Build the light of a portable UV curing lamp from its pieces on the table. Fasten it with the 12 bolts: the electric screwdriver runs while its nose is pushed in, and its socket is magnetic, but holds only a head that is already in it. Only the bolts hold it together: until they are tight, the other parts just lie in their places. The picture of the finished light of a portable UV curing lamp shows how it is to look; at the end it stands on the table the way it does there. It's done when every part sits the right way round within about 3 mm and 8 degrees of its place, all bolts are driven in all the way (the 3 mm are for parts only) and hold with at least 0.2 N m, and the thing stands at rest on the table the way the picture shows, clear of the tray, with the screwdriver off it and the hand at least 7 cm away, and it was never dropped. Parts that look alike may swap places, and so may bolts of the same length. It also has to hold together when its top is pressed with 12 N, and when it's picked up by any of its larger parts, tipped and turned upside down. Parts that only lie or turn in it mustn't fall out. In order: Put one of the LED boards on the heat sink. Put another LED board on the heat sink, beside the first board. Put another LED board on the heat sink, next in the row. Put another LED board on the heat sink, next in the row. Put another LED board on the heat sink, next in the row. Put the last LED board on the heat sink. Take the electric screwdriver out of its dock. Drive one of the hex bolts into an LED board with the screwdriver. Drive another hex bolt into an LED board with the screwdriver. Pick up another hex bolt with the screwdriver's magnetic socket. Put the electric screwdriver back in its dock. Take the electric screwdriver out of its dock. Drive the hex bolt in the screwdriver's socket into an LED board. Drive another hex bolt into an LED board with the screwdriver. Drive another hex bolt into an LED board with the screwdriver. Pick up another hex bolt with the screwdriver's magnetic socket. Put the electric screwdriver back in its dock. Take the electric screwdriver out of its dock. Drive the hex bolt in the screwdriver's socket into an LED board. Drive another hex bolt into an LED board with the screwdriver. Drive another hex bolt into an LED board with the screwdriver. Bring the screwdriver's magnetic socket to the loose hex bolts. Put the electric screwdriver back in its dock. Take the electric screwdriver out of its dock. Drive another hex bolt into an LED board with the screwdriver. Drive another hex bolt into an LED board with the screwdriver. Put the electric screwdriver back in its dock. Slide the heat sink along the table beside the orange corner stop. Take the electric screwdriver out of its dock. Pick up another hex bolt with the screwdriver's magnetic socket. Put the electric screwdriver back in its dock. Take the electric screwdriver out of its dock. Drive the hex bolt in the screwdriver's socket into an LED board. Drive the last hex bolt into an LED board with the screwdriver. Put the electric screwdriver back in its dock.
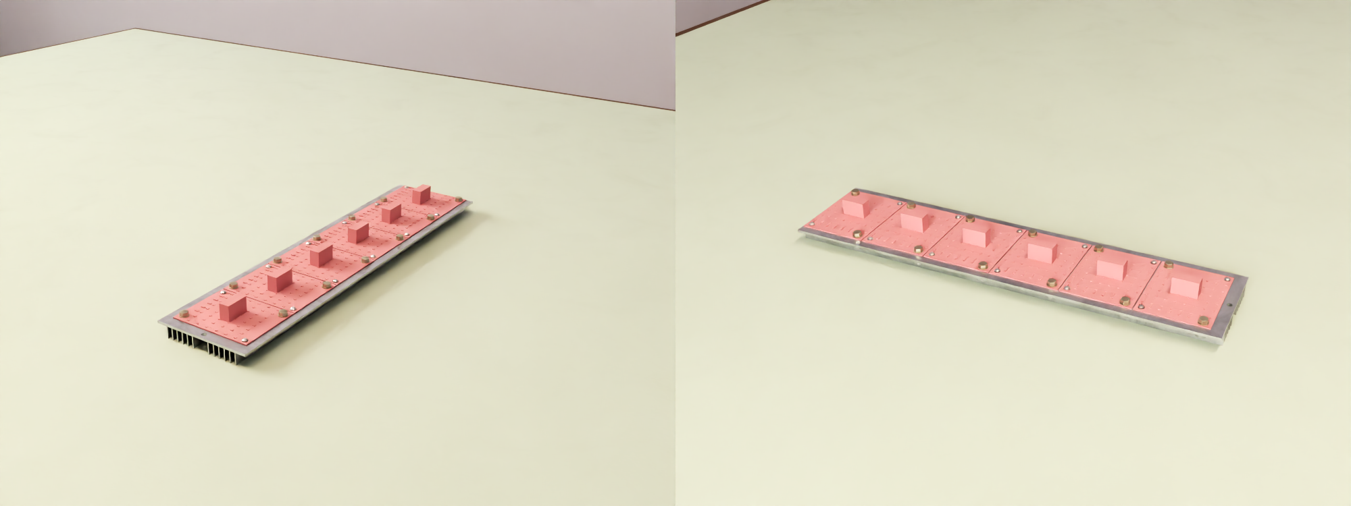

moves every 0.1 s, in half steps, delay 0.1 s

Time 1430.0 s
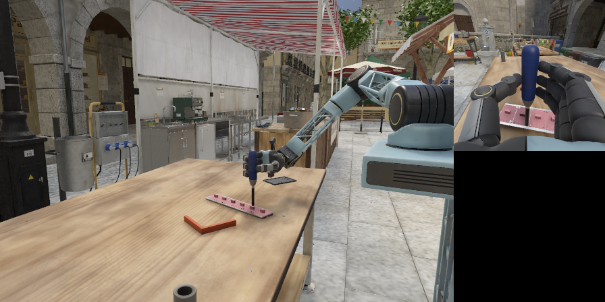C509 R527562533440500420420501560025t500475675i530524678m500524678r470524678e650480584

Rt500523491i500485495m500486495r500484494
R499506502
hold
hold
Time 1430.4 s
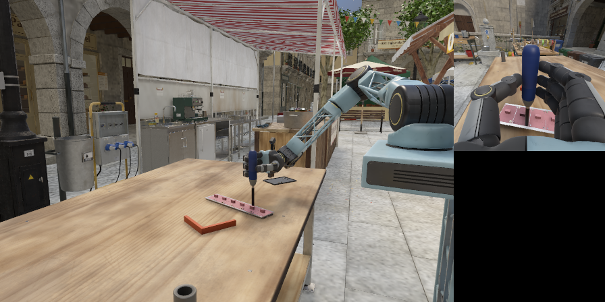C509 R527562533440500420420501560025t500475675i530524678m500524678r470524678e649480584

Rt500524490m500487496
hold
hold
hold
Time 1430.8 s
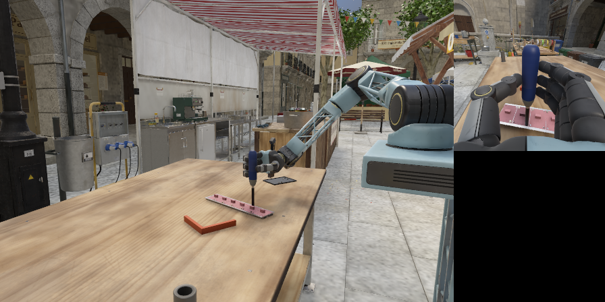C509 R526562533440500420420502560025t500475675i530524678m500524678r470524678e650480584

hold
hold
hold
hold
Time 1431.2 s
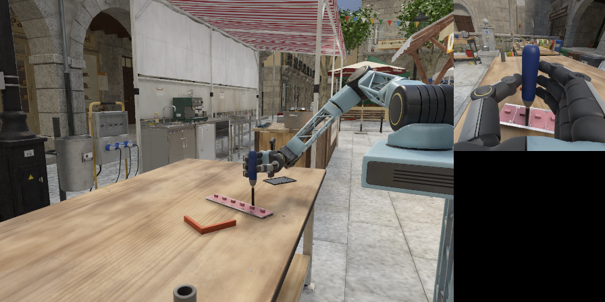C509 R526562533440500420420502560025t500475675i530524678m500524678r470524678e650480584

R502506501
hold
hold
hold
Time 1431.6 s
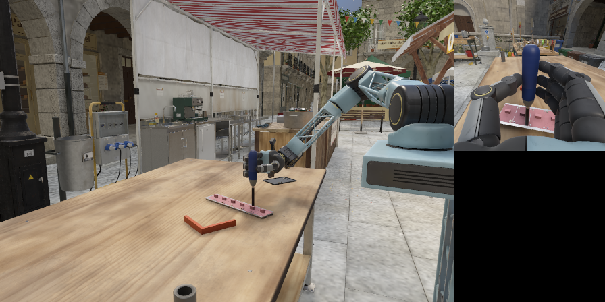C509 R527562533440499420420501560025t500475675i530524678m500524678r470524678e650480584

hold
hold
Re534538503
hold
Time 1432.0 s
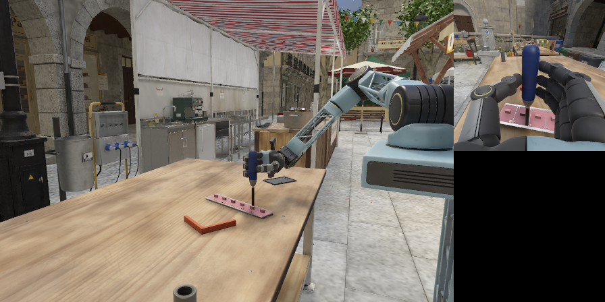C509 R527562533440500420420501560025t500475675i530524678m500524678r470524678e650480584

hold
hold
hold
hold
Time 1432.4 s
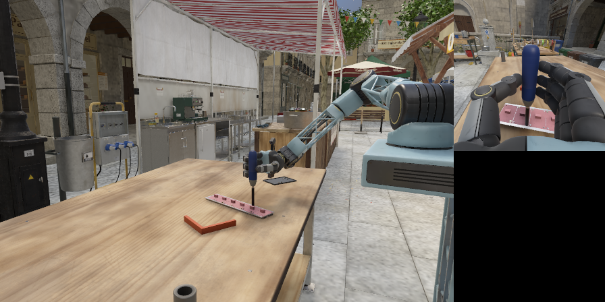C509 R527562533440499420420501560025t500475675i530524678m500524678r470524677e654485584

hold
hold
hold
hold
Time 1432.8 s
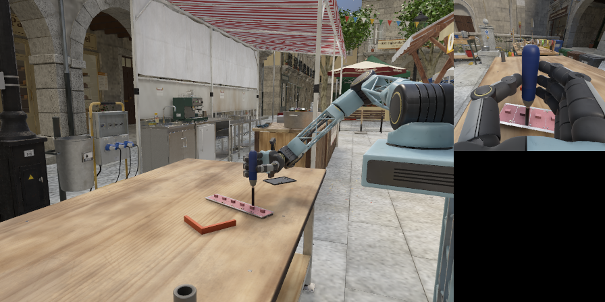C509 R527562533440499420420501560025t500475675i530524678m500524678r470524678e654485584

hold
hold
hold
hold
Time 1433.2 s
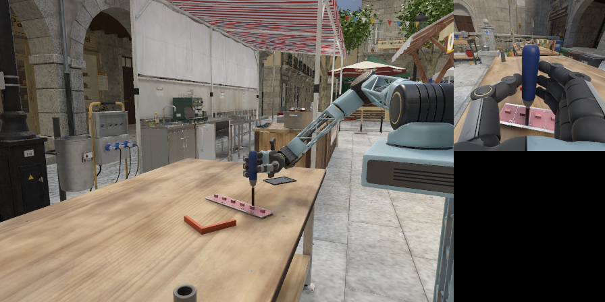C509 R527562533440499420420501560025t500475675i530524678m500524678r470524678e654485584

hold
hold
hold
Rt500523491
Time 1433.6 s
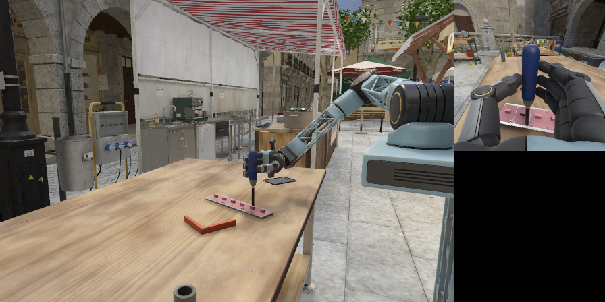C509 R527562533440499420420501560025t500475675i530524678m500524678r470524678e654485584

hold
hold
Rr500485495
hold
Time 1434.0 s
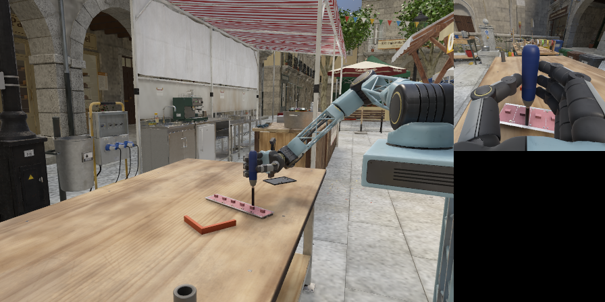C509 R527562533440499420420501560025t500475675i530524678m500524678r470524677e654485584

hold
hold
hold
hold
